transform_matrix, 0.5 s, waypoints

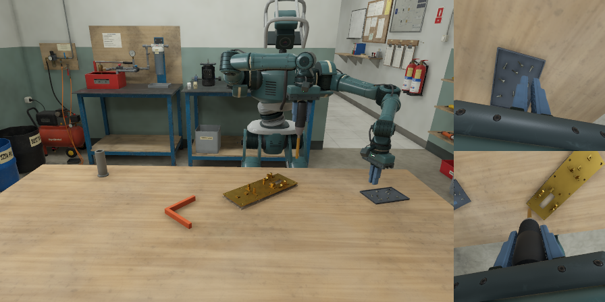R 488 1 1050, 0 0 -100, 5 -100 0, 37. L 554 287 821, 0 0 -100, -96 -27 0, 8. Base. Camera 1585 -283 1347, -93 1 -37, 0 100 0
right matrix: 0.999 0.048 -0.003 0.488 0.048 -0.999 0.000 0.001 -0.003 -0.001 -1.000 1.050; gripper: 0.037
left matrix: 0.273 -0.962 0.000 0.554 -0.962 -0.273 0.003 0.287 -0.003 0.000 -1.000 0.821; gripper: 0.008
base: 0.000 0.000 0.000

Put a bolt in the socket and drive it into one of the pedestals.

right matrix: 0.999 0.048 -0.003 0.487 0.048 -0.999 0.000 0.001 -0.003 -0.001 -1.000 1.051; gripper: 0.027
left matrix: 0.173 -0.985 0.001 0.554 -0.985 -0.173 0.003 0.285 -0.002 -0.001 -1.000 0.799; gripper: 0.009
